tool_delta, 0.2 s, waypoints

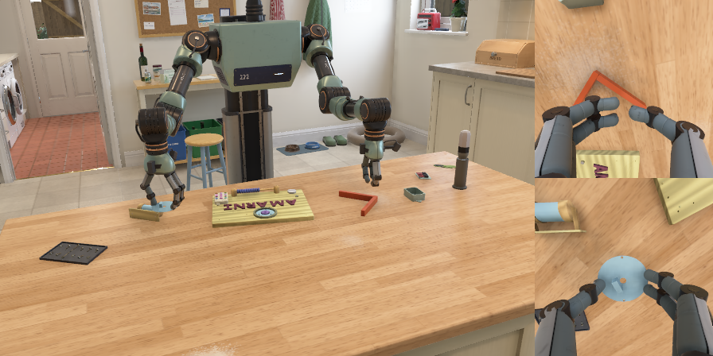R -313 509 1242, 1 100 1, 94 0 -33, 53, tips 0 -35 145, 12 35 147, -12 35 146. L 306 531 1380, 0 100 1, 5 1 -100, 11, tips 0 15 130, 12 -14 131, -12 -14 130. Base. Camera 617, -1 34 94, 100 4 0

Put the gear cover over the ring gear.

R500499500500500500485t500503500i500498500m500497500 L499500500500500500499t500501500i500500500m500501500 B500564500
